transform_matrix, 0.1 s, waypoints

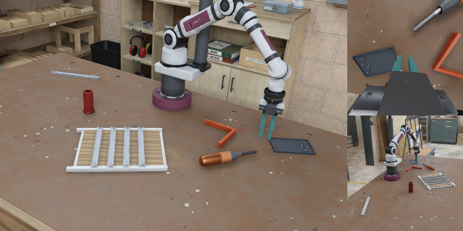R 105 456 49, 1 -1 -100, 19 -98 1, 18. Camera 1260 739 690, -77 -44 -46, -52 85 6
matrix: 0.981 0.195 0.005 0.105 0.195 -0.981 -0.014 0.456 0.002 0.015 -1.000 0.049; gripper: 0.018

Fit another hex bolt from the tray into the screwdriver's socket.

matrix: 0.989 0.146 0.000 0.059 0.146 -0.989 -0.003 0.523 -0.001 0.003 -1.000 0.050; gripper: 0.017
